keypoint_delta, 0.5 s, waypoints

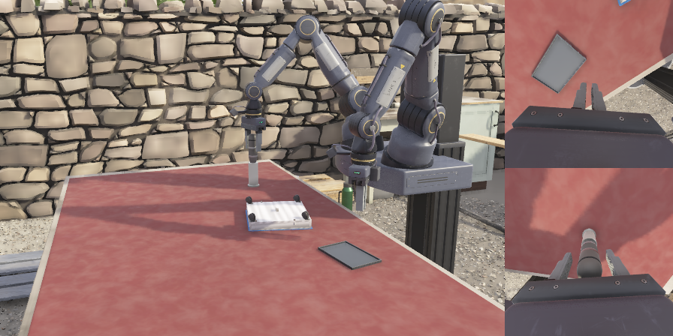R -2 370 1884, -1 100 0, -54 0 84, 65. L 293 417 1261, -1 100 1, 45 0 89, 9. Base. Camera 531, 0 24 97, 100 2 0

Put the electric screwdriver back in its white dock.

R500430500501499496496499504 L500500500502500504498500496 B500500500
